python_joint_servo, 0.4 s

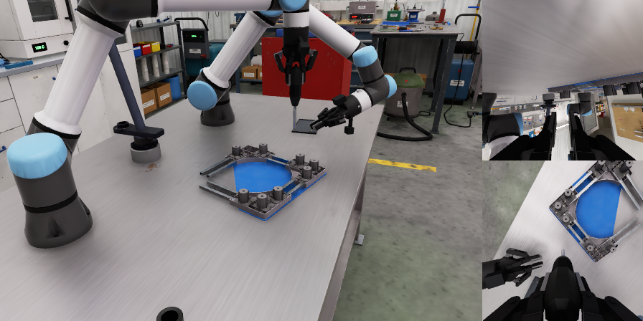R joints 45 33 60 93 90 102, 473 190 1025, 1 1 -100, -84 -54 -1, 34. L joints -13 39 86 60 64 8, 531 283 844, -70 -60 -38, 63 -77 6, 18. Camera 791 -895 1283, -39 81 -43, 91 41 -4
right.servo_j([0.791, 0.568, 1.048, 1.631, 1.564, 1.787])
right.gripper.move(0.034)
left.servo_j([-0.219, 0.681, 1.509, 1.040, 1.125, 0.131])
left.gripper.move(0.018)

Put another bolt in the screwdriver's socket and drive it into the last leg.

right.servo_j([0.737, 0.320, 1.425, 1.760, 1.568, 1.931])
right.gripper.move(0.025)
left.servo_j([-0.287, 0.429, 1.754, 1.446, 1.287, 0.048])
left.gripper.move(0.012)
